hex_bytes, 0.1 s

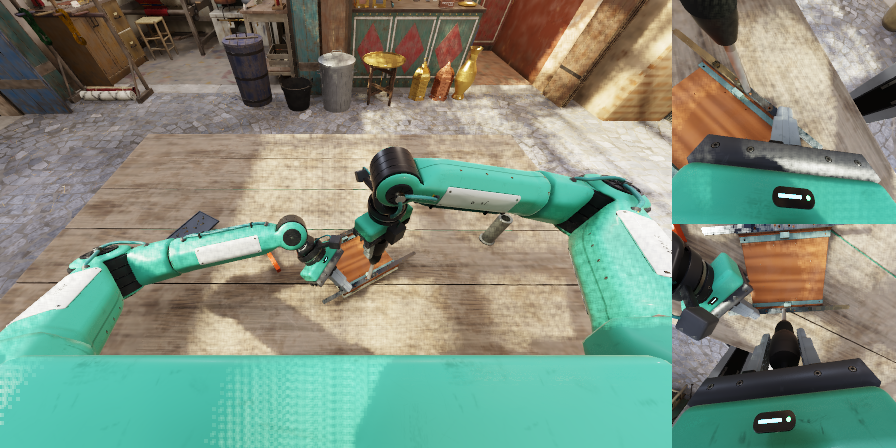R 92 453 284, 0 100 0, 81 0 59, 38. L 27 588 248, 63 70 -35, -49 1 -87, 0. Base. Head 0 52. Camera 641, 0 79 61, 100 0 0

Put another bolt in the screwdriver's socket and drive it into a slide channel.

800800800800800800BF2800800800800800800FFF800800800800800
